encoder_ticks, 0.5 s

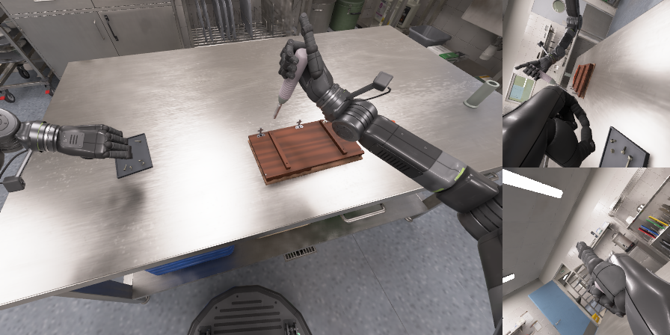R joints 64 47 -59 99 48 18 103, 582 -79 285, 2 97 24, 93 -11 35, 0, tips 67 94 80, 22 39 73, 5 35 70, -11 31 66, -28 41 73. L joints 48 60 -31 86 124 -75 -105, 513 290 67, 40 -40 -82, 27 91 -31, 0, tips 17 -39 106, 19 -52 108, 6 -43 71, -10 -40 63, -22 -40 57. Torso joints 180. Base. Camera 156 -4 491, 58 -5 -81, -6 -100 1
2777,2583,1376,3176,2590,2255,3224,0,67,94,80,22,39,73,5,35,70,-11,31,66,-28,41,73,2589,2733,1697,3025,3460,1190,857,0,17,-39,106,19,-52,108,6,-43,71,-10,-40,63,-22,-40,57,180,0,0,2048

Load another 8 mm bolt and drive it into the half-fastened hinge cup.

2821,2434,1281,3154,2560,2332,3293,0,64,96,80,22,40,68,5,38,63,-12,34,60,-28,42,70,2571,2692,1716,3015,3483,1061,637,0,17,-40,106,20,-51,107,6,-43,71,-10,-40,64,-21,-40,58,181,0,0,2048
